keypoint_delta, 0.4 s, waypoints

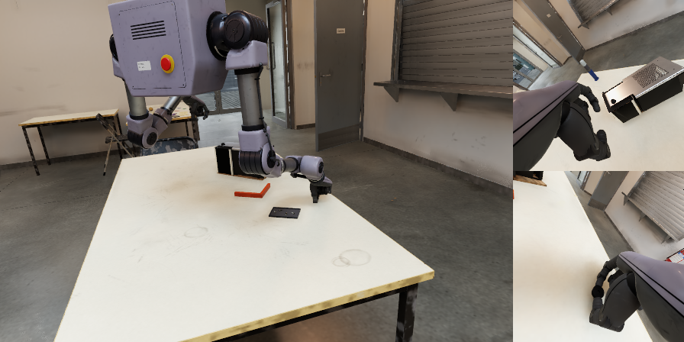R 215 588 1258, 0 100 3, 47 -3 88, 8, tips 15 29 108, 22 59 109, 5 45 63, -12 43 56, -28 40 51. L -297 275 1596, 1 100 -2, -47 -2 -88, 20, tips 15 -22 109, 23 -70 110, 5 -44 74, -11 -40 66, -27 -38 59. Base. Camera 591, -2 33 94, 100 7 0

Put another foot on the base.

R459440514460484588446473575t502508497i499492496m500500500r500500500l500500500 L538528511552465411542489421t500500500i500500500m500500500r500500500l500500500 B500500500
